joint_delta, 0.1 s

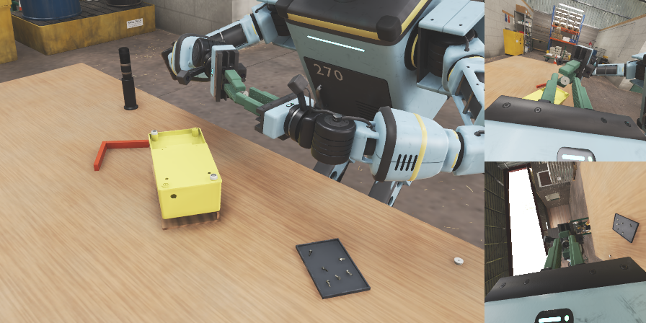R joints 93 36 -59 117 -121 27 -78, 536 27 292, 43 90 -8, 1 -9 -100, 16. L joints 103 47 -74 99 -9 40 -89, 534 52 291, 0 -100 8, -100 0 1, 28. Torso joints 354. Base. Camera 1160 668 656, -61 -61 -51, -71 70 0

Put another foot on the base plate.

R501505499502506497497495 L499503501500500503500500 B500500500
